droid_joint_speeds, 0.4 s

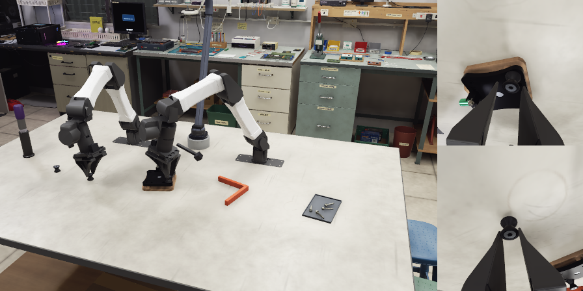R joints 4 26 89 60 74 -70, 447 -264 42, 6 28 -96, -97 26 2, 24. L joints 36 32 75 67 75 -61, 390 47 65, -8 -27 -96, 99 -15 -4, 33. Camera 1578 655 777, -86 -30 -41, -33 94 -1

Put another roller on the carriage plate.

[0.37, 0.06, -0.39, 0.22, 0.04, 0.19, 0.74, -0.04, -0.12, -0.11, 0.15, 0.07, 0.30, 0.47]
